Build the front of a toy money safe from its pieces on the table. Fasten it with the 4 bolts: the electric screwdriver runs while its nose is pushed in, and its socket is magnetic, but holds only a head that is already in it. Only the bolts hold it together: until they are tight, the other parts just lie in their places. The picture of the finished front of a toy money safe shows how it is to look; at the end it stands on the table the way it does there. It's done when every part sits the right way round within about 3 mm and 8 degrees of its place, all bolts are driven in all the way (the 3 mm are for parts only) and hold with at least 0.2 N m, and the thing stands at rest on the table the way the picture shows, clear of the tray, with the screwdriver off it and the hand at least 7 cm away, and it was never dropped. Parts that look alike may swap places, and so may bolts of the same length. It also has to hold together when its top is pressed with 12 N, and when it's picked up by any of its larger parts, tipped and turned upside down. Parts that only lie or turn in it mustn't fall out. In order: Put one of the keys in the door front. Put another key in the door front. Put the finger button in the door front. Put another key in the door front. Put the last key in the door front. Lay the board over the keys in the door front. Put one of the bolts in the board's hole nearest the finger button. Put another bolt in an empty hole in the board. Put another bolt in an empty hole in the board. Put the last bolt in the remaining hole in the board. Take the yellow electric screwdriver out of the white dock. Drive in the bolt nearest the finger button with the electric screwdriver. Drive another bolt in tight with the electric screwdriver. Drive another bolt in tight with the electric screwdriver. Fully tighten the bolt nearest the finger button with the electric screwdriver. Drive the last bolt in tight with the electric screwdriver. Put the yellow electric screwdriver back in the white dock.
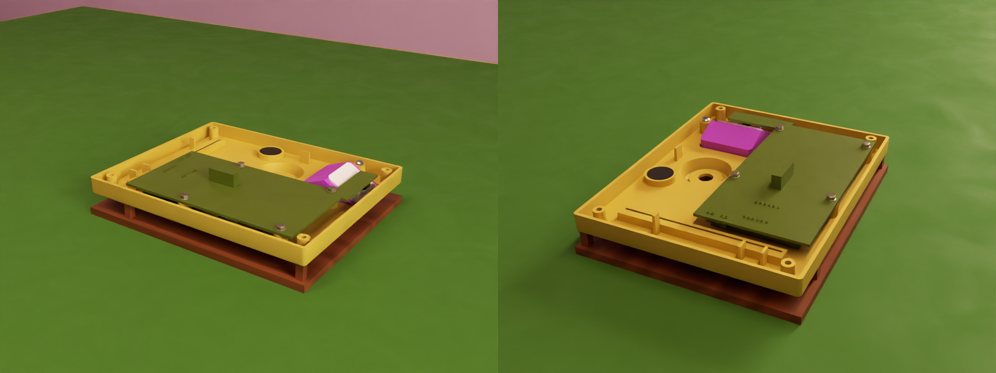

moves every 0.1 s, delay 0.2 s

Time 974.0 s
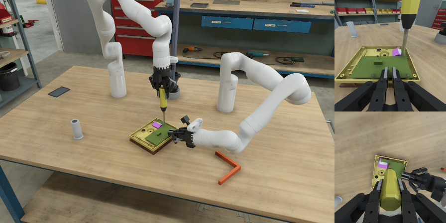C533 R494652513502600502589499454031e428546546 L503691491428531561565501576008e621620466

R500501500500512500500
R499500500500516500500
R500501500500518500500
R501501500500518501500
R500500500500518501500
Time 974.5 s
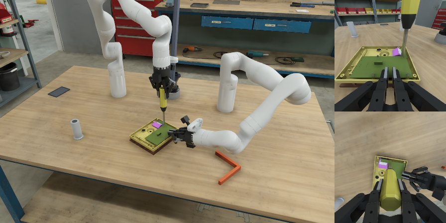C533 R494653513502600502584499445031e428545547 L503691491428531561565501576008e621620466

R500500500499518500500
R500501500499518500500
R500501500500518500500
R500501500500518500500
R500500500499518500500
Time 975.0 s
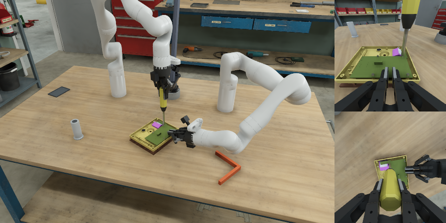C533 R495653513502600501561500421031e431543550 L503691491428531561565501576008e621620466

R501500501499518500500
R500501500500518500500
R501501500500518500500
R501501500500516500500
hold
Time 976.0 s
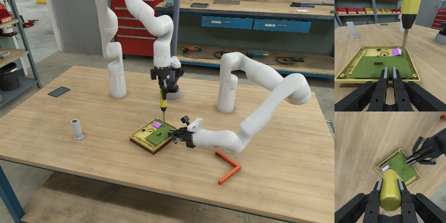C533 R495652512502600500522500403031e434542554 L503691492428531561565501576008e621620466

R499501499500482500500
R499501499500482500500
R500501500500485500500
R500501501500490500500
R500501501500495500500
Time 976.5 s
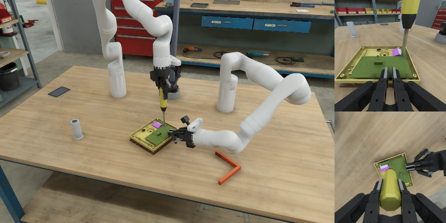C533 R495652513502600501553500415031e432543551 L503691491428531561565501576008e621620466

R500501502500498500500
hold
hold
hold
hold
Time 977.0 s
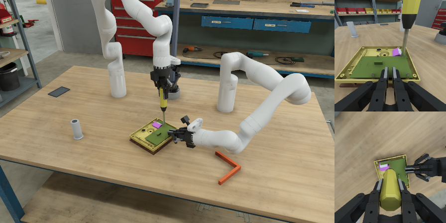C533 R495653513502600500561499421031e431543551 L503691491428531561565501576008e621620466

hold
Re504499502
hold
hold
hold
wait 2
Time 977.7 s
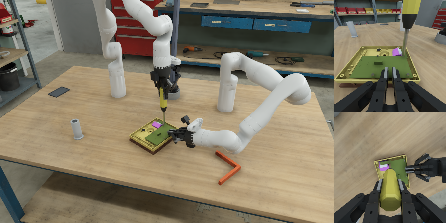C533 R495653513502600500561499421031e432542552 L503691491428531561565501576008e621620466

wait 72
R500499500
R500497500
R500494500
R500491500
R501491499
R501494499
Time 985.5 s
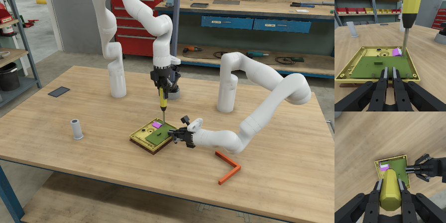C533 R495652513502600501561500421031e432543552 L503691491428531561565501576008e621620466

hold
hold
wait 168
R500500500
R500503500
R499505500
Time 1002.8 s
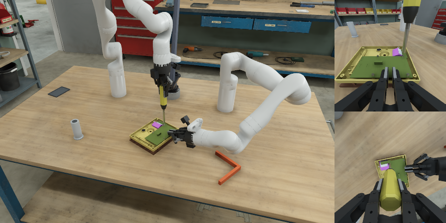C533 R495650513502600501561499421031e431542553 L503691491428531561565501576008e621620466

R499506500
R500504499
R500503500
hold
hold
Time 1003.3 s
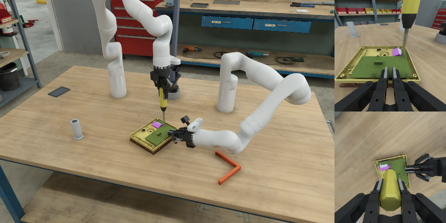C533 R495652513502600501561499421031e432543552 L503691491428531561565501576008e621620466

R500501500
hold
hold
hold
hold
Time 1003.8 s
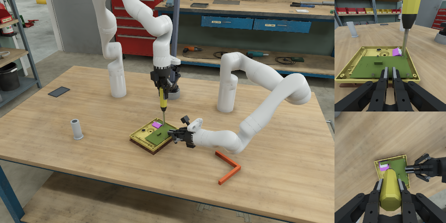C533 R495652513502600501561499421031e432543552 L503691491428531561565501576008e621620466

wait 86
R500501500500497500500
R500501500500494500500
R500501500500490500500
R500501500500485500500
R500501499500482500500
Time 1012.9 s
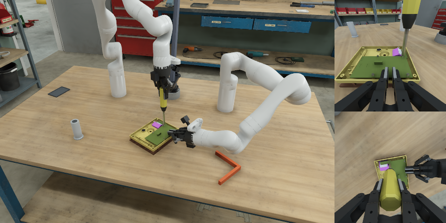C533 R495652513502600501564499423031e431543551 L503691491428531561565501576008e621620466

R500501499500482500500
R500501499500482500500
R500501499500482500500
R500501499500485500500
R500501500500491500500
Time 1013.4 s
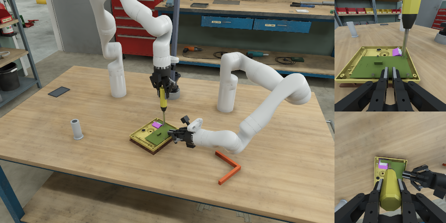C533 R494652513502600501584499447031e429544549 L503691491428531561565501576008e621620466

R500501500500501500500
R500501500500510500500
R500500500500516500500
R500499500500518500500
R500499500500518500500
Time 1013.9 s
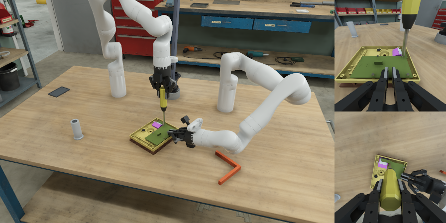C533 R494653513502600501588499453031e429545548 L503691491428531561565501576008e621620466

R500498500500518500500
R500498500500518500500
R500498500500518500500
R501498500500518500500
R500498500500518500500
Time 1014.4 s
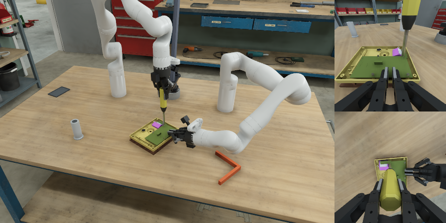C533 R494653513502600501567499426031e431543551 L503691491428531561565501576008e621620466

R500498500500518500500
R500498500500518500500
R501498500500518500500
R501498500500518500500
R500498500499516500500
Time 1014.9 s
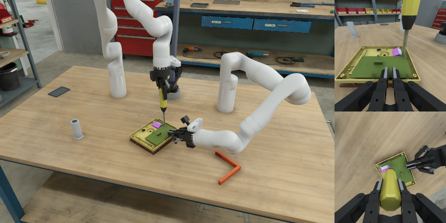C533 R495653513502600501539500408031e433542553 L503691492428531561565501576008e621620466

R500498500499512500500
R500498500500503500500
R500498500500493500500
R500499500500486500500
R500499500500482500500
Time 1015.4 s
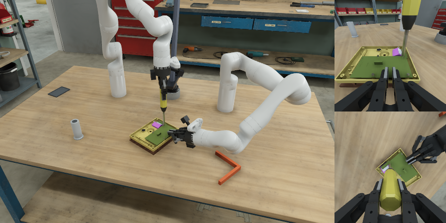C533 R495653513502600500517499401031e435541555 L503691491428531561565501576008e621620466

R500499499500481500500
R500498499500482500500
R500498500500483500500
R500499500500484500500
R500499500500488500500
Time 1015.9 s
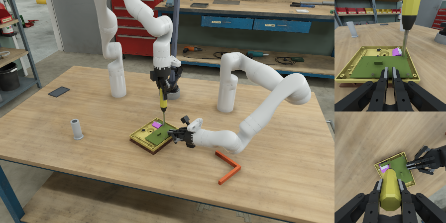C533 R495653513502600500546499411031e433542553 L503691492428531561565501576008e621620466

R500499500500494500500
hold
hold
hold
hold
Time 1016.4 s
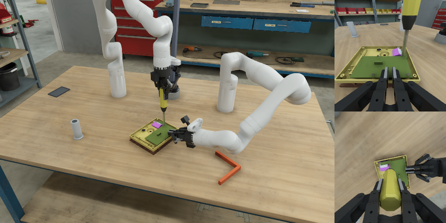C533 R495653513502600501561500421031e432543551 L503691491428531561565501576008e621620466

hold
hold
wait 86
R500499501
R500500501
R500502500
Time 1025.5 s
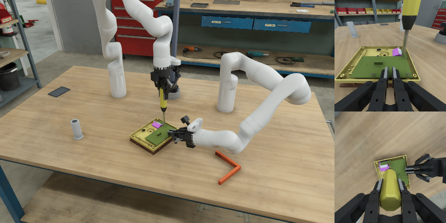C533 R495653513502600501561500421031e432543551 L503691491428531561565501576008e621620466

R500504500
R500506500
R500508501
R500507500
R499507500
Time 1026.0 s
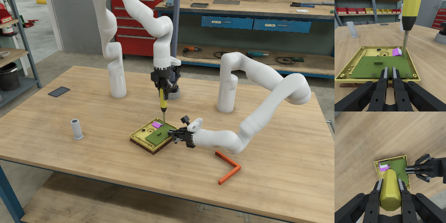C533 R495654513502600501561499421031e432543551 L503691491428531561565501576008e621620466

hold
L500501500
L500502500
L500503500
R500506500 L500503500
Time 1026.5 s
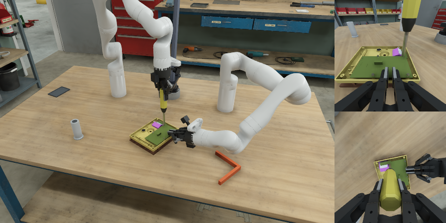C533 R495654513502600501561500421031e432543551 L503691491428531561565501576008e621620466

L500504500
L500505500
L500505500500500500497
L500506500
hold
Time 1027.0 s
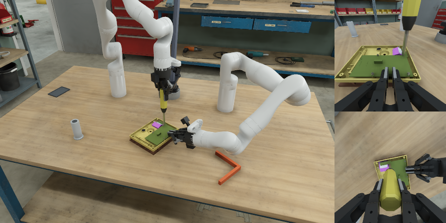C533 R495654513501600501561500421031e433543551 L503692491428531562565501576008e620622466

R499503500 L500506500500500499506
R499500500 L500506499
R499498500
R500498500 L501505500499499499497
R500498500
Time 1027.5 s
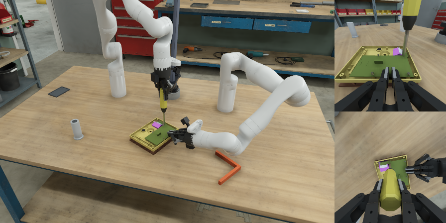C533 R495654513502600501561500421031e432543551 L503692491428530562565501576008e620622466

hold
L501505500500500499500
hold
hold
L500505500
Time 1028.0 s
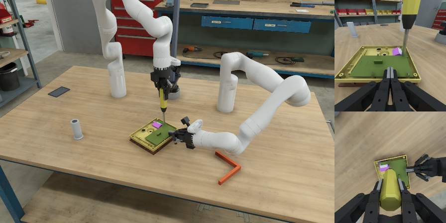C533 R495654513502600501561499421031e432543551 L503692491427530562565501576000e621623466

hold
L500505500499500499506
hold
hold
L502506502500500499495e508515502
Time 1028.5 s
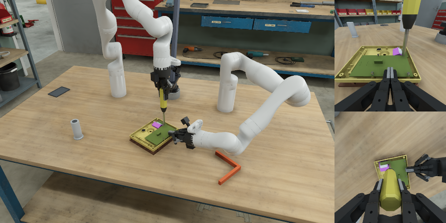C533 R495654513502600501561499421031e432543551 L503692491427530562565501576000e621623466

L501505501500500499496
hold
hold
hold
hold
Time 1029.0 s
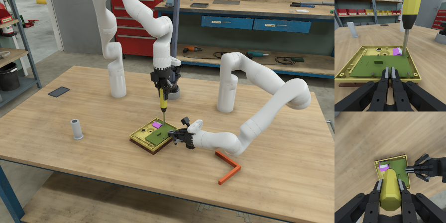C533 R495654513502600501561499421031e432543551 L503692491427530562565501576004e623626466

hold
hold
hold
hold
hold
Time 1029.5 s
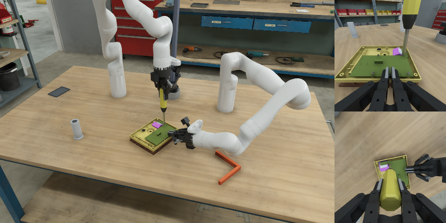C533 R495654513502600501561499421031e432543551 L503692491427530562565501576004e623626466

hold
hold
hold
hold
hold
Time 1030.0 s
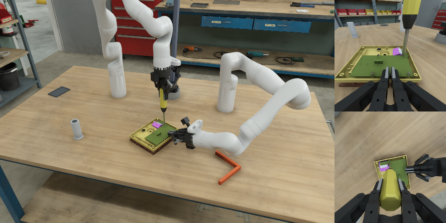C533 R495654513502600501561499421031e432543551 L503692491427530562565501576004e623626466

hold
hold
hold
hold
hold
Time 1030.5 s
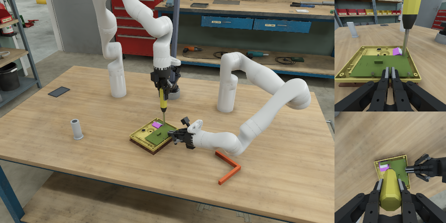C533 R495654513502600501561499421031e432543551 L503692491427530562565501576004e623626466

hold
hold
hold
hold
hold
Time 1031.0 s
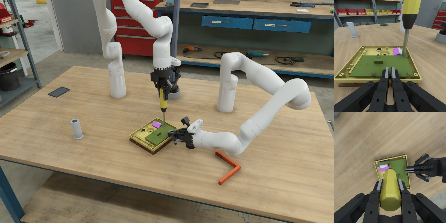C533 R495654513502600501561499421031e432543551 L503692491427530562565501576004e623626466

hold
hold
hold
hold
hold
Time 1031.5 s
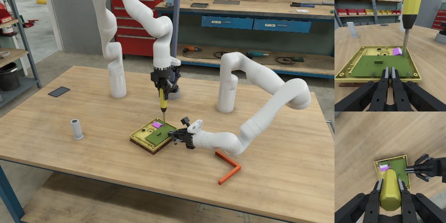C533 R495654513502600501561499421031e432543551 L503692491427530562565501576004e623626466

hold
hold
hold
hold
hold
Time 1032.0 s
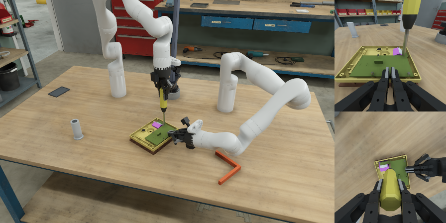C533 R495654513502600501561499421031e432543551 L503692491427530562565501576004e623626466

hold
hold
hold
hold
hold
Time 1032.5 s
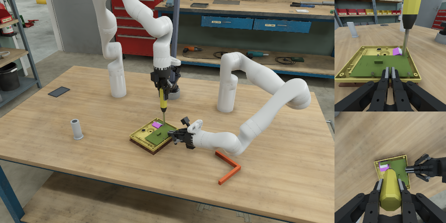C533 R495654513502600501561499421031e432543551 L503692491427530562565501576004e623626466

hold
hold
hold
hold
hold
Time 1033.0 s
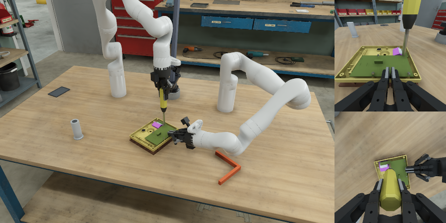C533 R495654513502600501561499421031e432543551 L503692491427530562565501576004e623626466

hold
hold
hold
hold
hold
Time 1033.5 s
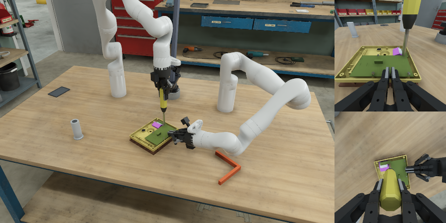C533 R495654513502600501561499421031e432543551 L503692491427530562565501576004e623626466

hold
hold
hold
hold
hold
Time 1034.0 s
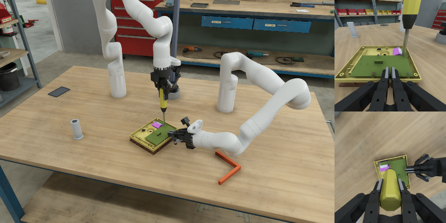C533 R495654513502600501561499421031e432543551 L503692491427530562565501576004e623626466

hold
hold
hold
hold
hold
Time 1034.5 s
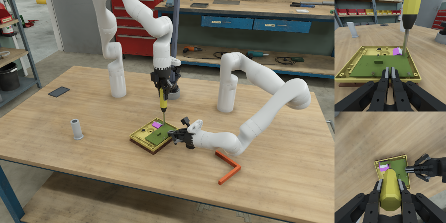C533 R495654513502600501561499421031e432543551 L503692491427530562565501576004e623626466

hold
hold
hold
hold
hold
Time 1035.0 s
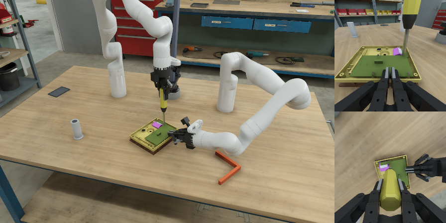C533 R495654513502600501561499421031e432543551 L503692491427530562565501576004e623626466

hold
hold
hold
hold
hold
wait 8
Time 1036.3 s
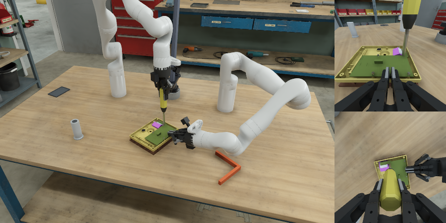C533 R495654513502600501561499421031e432543551 L503692491427530562565501576004e623626466

hold
hold
hold
hold
hold
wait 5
